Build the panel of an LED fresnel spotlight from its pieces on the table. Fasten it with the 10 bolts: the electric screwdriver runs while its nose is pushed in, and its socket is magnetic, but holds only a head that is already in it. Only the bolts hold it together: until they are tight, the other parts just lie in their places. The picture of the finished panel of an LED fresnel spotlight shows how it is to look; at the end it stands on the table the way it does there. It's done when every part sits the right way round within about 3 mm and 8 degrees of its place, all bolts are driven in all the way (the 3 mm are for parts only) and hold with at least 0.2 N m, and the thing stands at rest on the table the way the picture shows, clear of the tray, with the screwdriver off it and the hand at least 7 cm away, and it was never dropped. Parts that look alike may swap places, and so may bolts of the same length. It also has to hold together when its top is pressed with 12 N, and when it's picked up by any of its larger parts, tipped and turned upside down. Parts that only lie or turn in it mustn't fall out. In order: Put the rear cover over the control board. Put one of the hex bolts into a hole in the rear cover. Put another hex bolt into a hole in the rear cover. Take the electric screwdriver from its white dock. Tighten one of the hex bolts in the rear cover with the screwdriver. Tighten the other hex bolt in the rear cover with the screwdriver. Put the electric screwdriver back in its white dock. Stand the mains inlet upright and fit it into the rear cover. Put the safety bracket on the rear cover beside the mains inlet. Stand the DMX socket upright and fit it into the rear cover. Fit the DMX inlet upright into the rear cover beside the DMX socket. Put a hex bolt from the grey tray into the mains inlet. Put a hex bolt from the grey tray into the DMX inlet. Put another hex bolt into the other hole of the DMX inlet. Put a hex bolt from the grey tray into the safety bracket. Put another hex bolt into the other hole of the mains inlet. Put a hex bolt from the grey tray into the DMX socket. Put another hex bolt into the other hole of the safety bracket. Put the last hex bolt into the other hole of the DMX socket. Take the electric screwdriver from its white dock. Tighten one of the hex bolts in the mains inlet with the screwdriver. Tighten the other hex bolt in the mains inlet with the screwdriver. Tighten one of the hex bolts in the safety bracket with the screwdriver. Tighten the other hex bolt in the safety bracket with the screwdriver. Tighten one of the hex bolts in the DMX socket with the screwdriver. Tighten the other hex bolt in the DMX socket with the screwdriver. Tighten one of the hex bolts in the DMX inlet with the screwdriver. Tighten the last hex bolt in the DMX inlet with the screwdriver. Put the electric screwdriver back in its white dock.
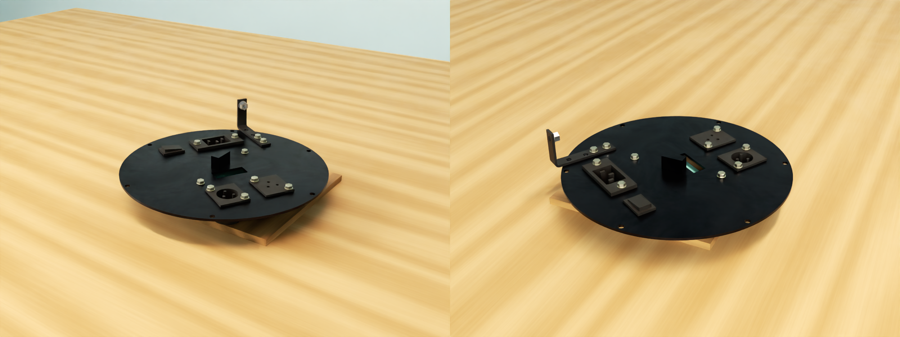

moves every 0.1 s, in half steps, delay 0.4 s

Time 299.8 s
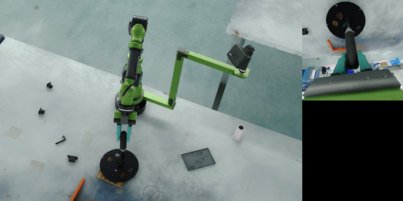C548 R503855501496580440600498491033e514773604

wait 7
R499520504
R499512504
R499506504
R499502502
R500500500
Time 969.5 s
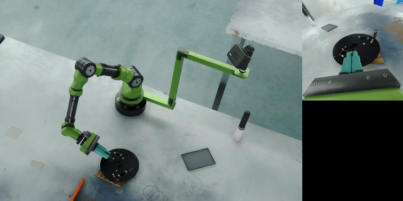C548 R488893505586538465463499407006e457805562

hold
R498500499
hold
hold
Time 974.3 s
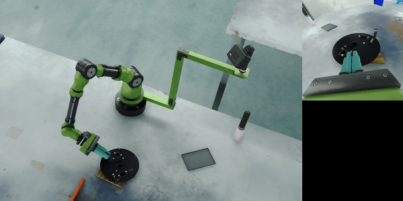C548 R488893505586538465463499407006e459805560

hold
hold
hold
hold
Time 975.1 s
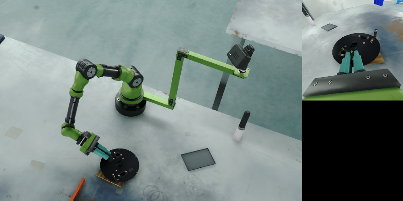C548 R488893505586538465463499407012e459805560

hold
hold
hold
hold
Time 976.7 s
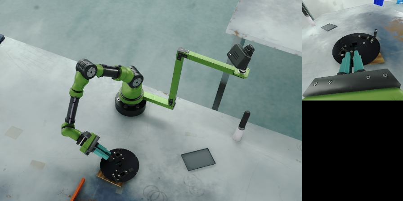C548 R488893505586538465463499407012e459805560

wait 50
R502490501
R502476501
R507460498496498500500
R517446496490492505503
R529432492483486511500
R541420488477482515505
R548414486475480516500
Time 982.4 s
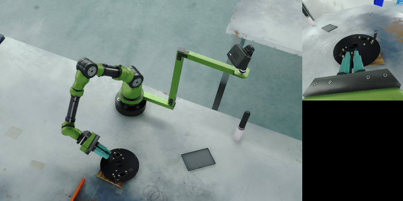C548 R488892505586538465463499407012e460803561

R551412485475480516500
R553414484473480515500
R558418484472478517505
R566428485468472518500
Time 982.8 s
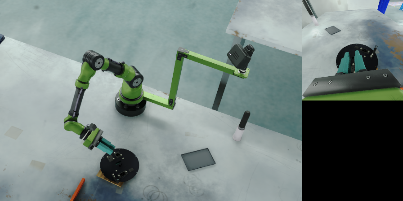C548 R493879504586540468470489405017e468794565

R574438486461466519503
R582450488457462522500
R590460489455460521504
R593470491456460520500
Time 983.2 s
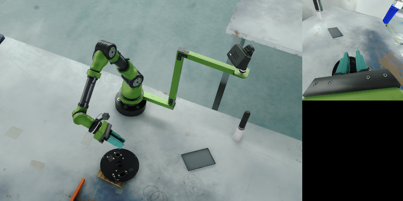C548 R505859500585546473490465407022e481783571

R592480495457458518503
R592488499457458518500
R595494502457458518503
R600496508459456517500
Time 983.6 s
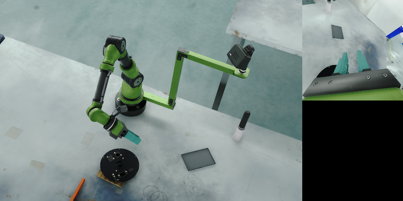C548 R523847497583552481521439424029e490779574

R601498511460454515504
R599500515459454512500
R599502516460454510503
R599502521462452509500
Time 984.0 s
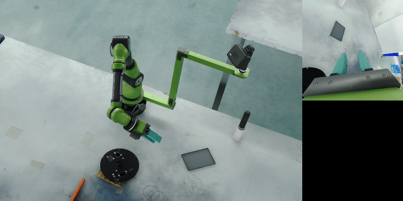C548 R544844497580559489550424458035e496778574

R600502525465452508503
R599502527465452508500
R596502530463452507503
R593502536464452503500
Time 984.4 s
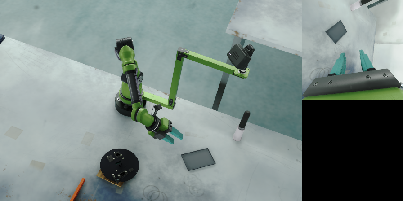C548 R563844500577564497564423496042e500778570

R594502540467452502503
R595502543469452503500
R592502544470452501500
R591504548470450499500
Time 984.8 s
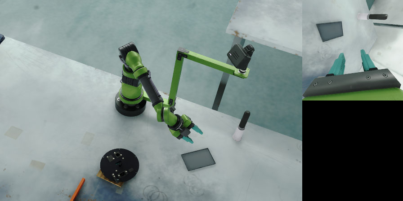C548 R584845505572569506562432540048e505780563

R589504553470450499500
R587504557471450497500
R584504560474450496503
R581504561474450494500
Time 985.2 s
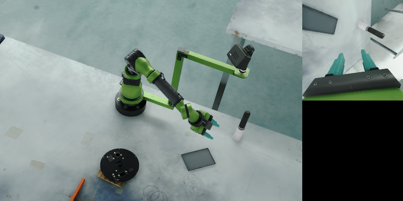C548 R607845515566574515539450577051e513784556

R581502563474450494500
R578500564475450493500
R575498567478450491500
R568496569479452492500
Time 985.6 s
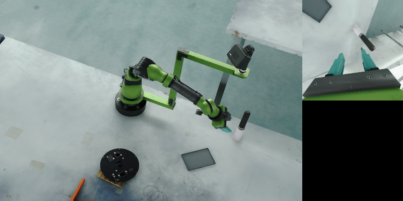C548 R626846527559577523505468595051e524789551

R562496567481456493500
R549498551485466494500
R534498534489476496500
R519498518495488496500e517514500
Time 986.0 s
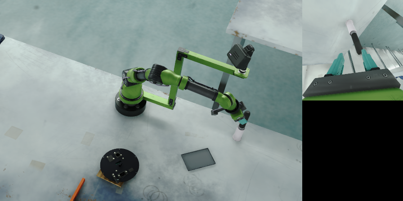C548 R643847541553579530467487594054e539796549

R506500507499496497500
R500500500
hold
hold
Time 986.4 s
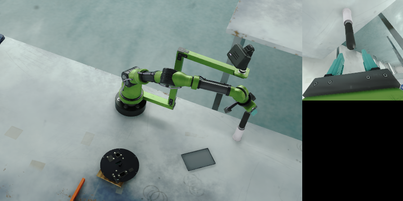C548 R653846553548581534443499582054e551802552

hold
hold
hold
hold
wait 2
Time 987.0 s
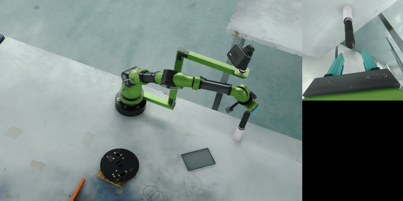C548 R654846553548581534442500581054e551802551

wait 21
R500506500
R500518500
R501532498500500500495
R501544498
R500550500500500500490
R500548500
R500538500500500500489
R500526500
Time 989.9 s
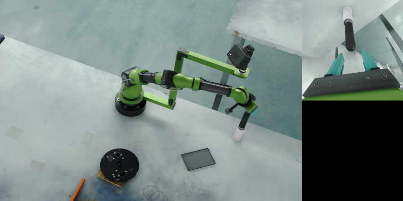C548 R654850553548581534442500581054e551803550

R500516500
hold
R500500500500500500460
hold
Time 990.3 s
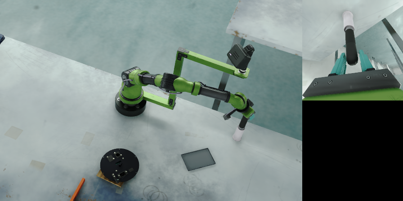C548 R654859553548581534442500581040e551806548

hold
hold
hold
hold
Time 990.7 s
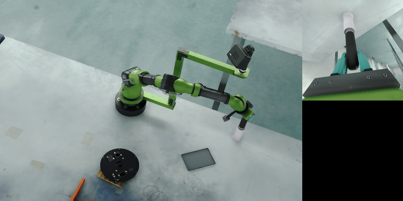C548 R654862553548581534442500581033e551806548

hold
hold
hold
Re503494508
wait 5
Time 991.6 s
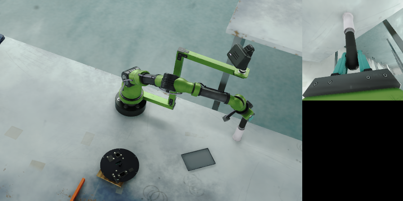C548 R654862553548581534442500581032e551806548

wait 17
R498496499
R498482499
R500464500
R500442500e500494506
R500430500
R501424498
R499426497500502500500e505494510
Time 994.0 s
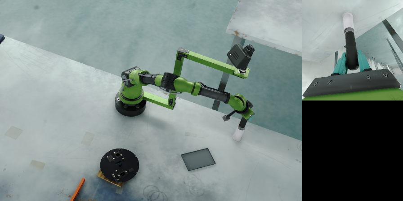C548 R654860553548581535442500581032e551805549

R484434485500508504500
R465448467501516509500
R444472446499526513500
R428496432500534517500
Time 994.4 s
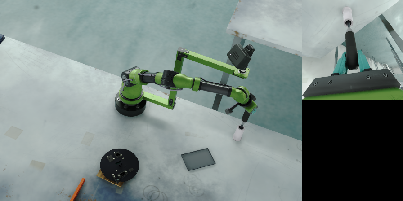C548 R654846553548581534441500581032e551803551

R420506431501538520500
R417506432499538519500
R417506432500538517500
R414506433499538515500
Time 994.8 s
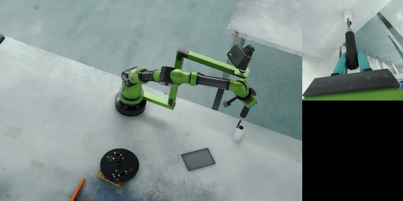C548 R647836547547584529451497587032e547798552

R412504438499540515500
R411504442499540515500
R409504441497540514500
R409504441496540511500
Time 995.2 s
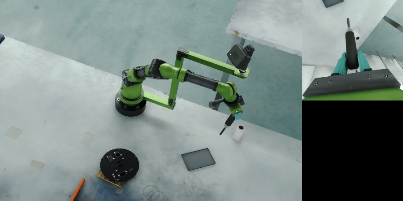C548 R630837532541590516479492597032e535791554

R407504445496542511500
R404506448496542509500
R403504452495542507500
R402502454493542506500
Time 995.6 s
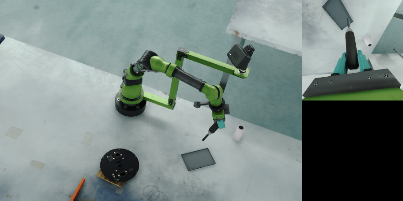C548 R611838519535593503509493599032e525784559

R401502456493542506500
R400504459492542505500
R401504462490544503500
R400502464491544501500
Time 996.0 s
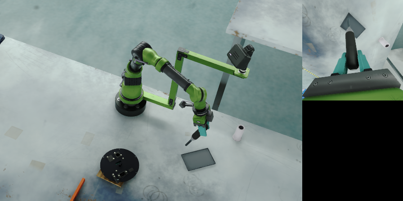C548 R590840507529595490540497592032e518779567

R400502466491542501500
R398504470489542500500
R397504473488544498500
R398502476487544495500
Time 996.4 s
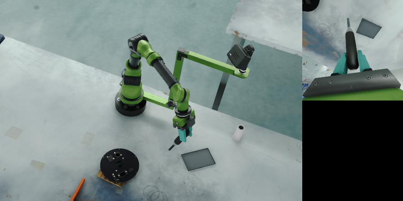C548 R569841498521595476567504574032e513776576

R397500478487544495500
R396500480485544494500
R396500481484544492500
R396500486483542489500
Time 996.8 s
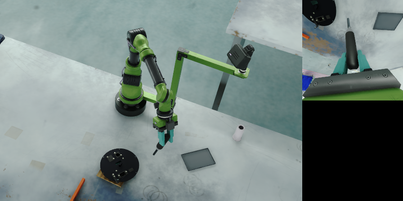C548 R547842492512592463587508549032e512774583

R404504489483540489500
R420508491486534492500
R449522493491522495500
R475534499
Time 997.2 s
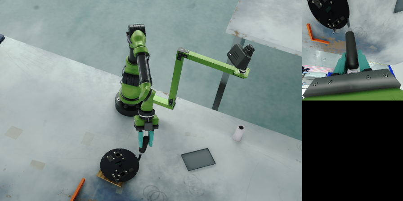C548 R525842487503587450598506517032e511773590

R491536501500502500500
R497530501
R502516501500500500500
hold
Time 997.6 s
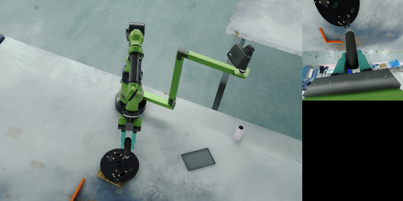C548 R508844485496581442600501493032e511773592

hold
hold
hold
hold
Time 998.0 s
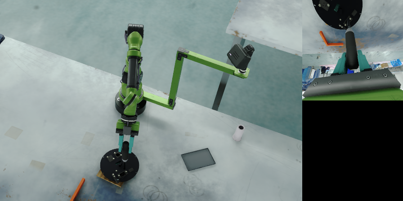C548 R506851485495581442600500491032e510773589

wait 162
R496500500498500495500
R494502500495500492500
R491502501495500490500
R493504502495500490500
R494504500497500492500
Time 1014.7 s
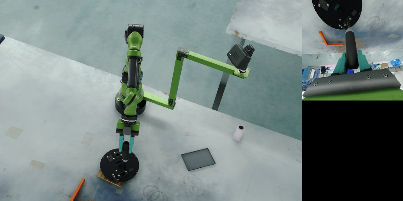C548 R507851485496581441600499491032e510773589

R496504500
hold
hold
hold
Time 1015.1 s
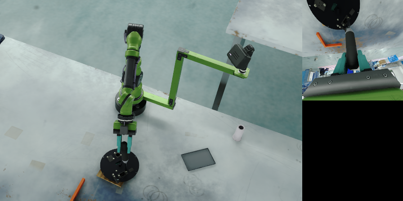C548 R505852485501579439599492491032e510773590

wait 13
R501498498501500498500
hold
hold
hold
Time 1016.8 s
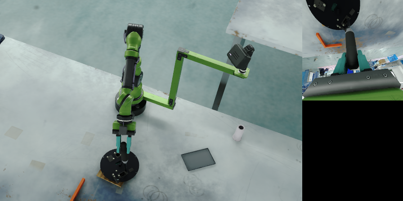C548 R505853485502579438599491491032e509773590

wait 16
R500502500
R500504500
R502506501
R502506501
hold
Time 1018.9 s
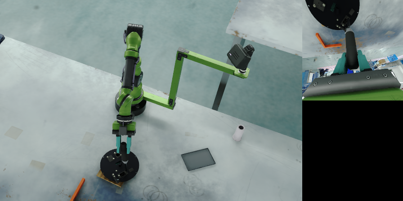C548 R505853484503579439599490491032e509773589

hold
R503504499
R507504498503500503500
R515504495503500508500
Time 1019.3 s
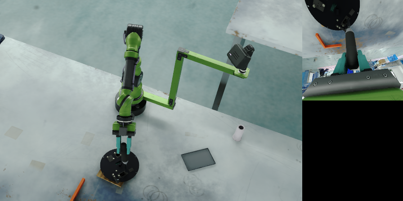C548 R505854484502579439599490491032e509773589

R518504492505500510500
R518502492505500508500
R516504493506500507500
R510506495503500503500
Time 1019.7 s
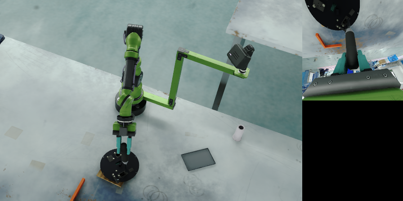C548 R505854484501579439599492491032e509773588

R505510498
R502512501
R502514501
R501514503
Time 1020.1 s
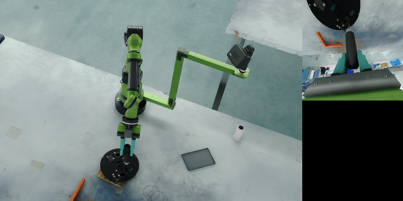C548 R508854483495581442600499491032e509773586

R500514500
hold
R500516500
hold
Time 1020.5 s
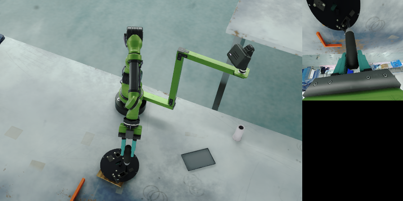C548 R509854482495582442600500491032e509773585

hold
hold
hold
hold
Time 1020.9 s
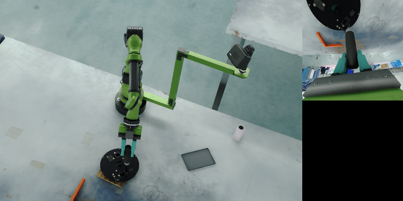C548 R509855482495582442600500491031e509773585

hold
hold
hold
hold
hold
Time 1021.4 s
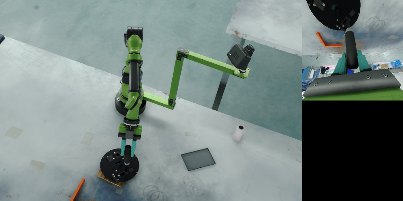C548 R509855482495581442600500491031e509773585

hold
R501518503
hold
hold
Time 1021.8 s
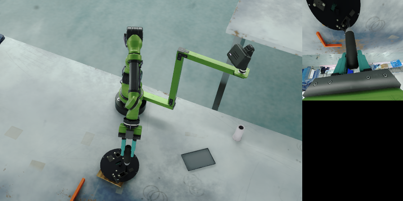C548 R509855482495581442600500491031e509773585

hold
R500520500
hold
hold
hold
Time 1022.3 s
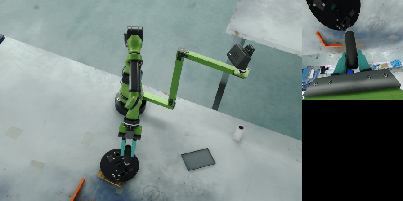C548 R509855482495581442600501492031e509773585

R499522502
hold
hold
hold
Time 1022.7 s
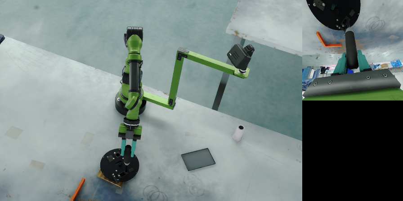C548 R509855482495581442600501492031e509773585

hold
R501524503
hold
hold
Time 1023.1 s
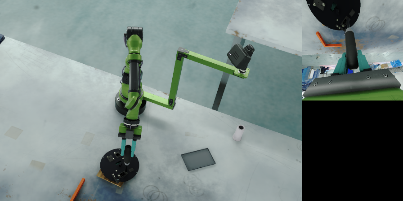C548 R509855482495581442600500492031e509773585

hold
hold
hold
hold
